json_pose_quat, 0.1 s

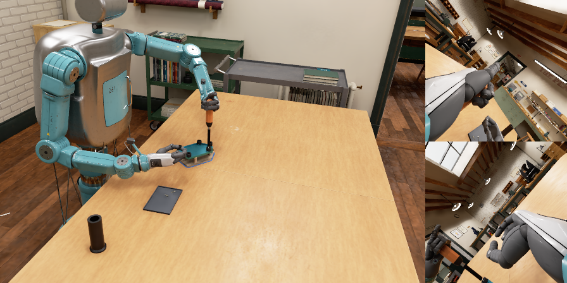R 472 -140 138, 43 89 14, 89 -44 6, 4, tips 18 33 107, 18 61 108, 6 43 74. L 497 -19 263, -43 -89 13, -90 42 -9, 0, tips 65 -95 80, 22 -36 63, 5 -33 60. Base. Camera 862 -1297 783, -21 87 -45, 97 25 4
{"right": {"position": [0.472, -0.140, 0.138], "rotation": [0.381, -0.544, -0.365, -0.652], "gripper": 0.004, "thumb": [0.018, 0.033, 0.107], "index": [0.018, 0.061, 0.108], "middle": [0.006, 0.043, 0.074]}, "left": {"position": [0.497, -0.019, 0.263], "rotation": [0.617, 0.326, -0.574, 0.428], "gripper": 0.000, "thumb": [0.065, -0.095, 0.080], "index": [0.022, -0.036, 0.063], "middle": [0.005, -0.033, 0.060]}, "base": [0.000, 0.000, 0.000]}

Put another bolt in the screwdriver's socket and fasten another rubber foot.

{"right": {"position": [0.471, -0.140, 0.138], "thumb": [0.018, 0.033, 0.106]}, "left": {"position": [0.497, -0.018, 0.261], "rotation": [0.616, 0.327, -0.576, 0.427], "thumb": [0.064, -0.095, 0.079], "index": [0.022, -0.040, 0.059], "middle": [0.005, -0.039, 0.054]}}
